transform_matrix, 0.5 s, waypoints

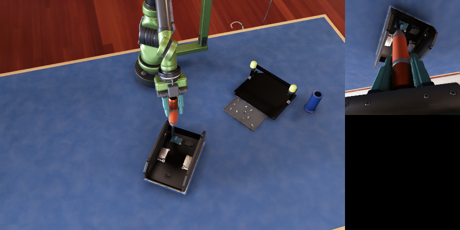R 342 -10 191, 36 0 -93, 3 100 1, 34. Camera 962 -178 1086, -55 15 -82, 26 97 0
matrix: -0.934 0.030 0.356 0.342 0.032 0.999 0.001 -0.010 -0.356 0.013 -0.934 0.191; gripper: 0.034

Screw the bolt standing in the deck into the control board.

matrix: -0.934 0.030 0.357 0.342 0.033 0.999 0.001 -0.011 -0.357 0.013 -0.934 0.187; gripper: 0.025
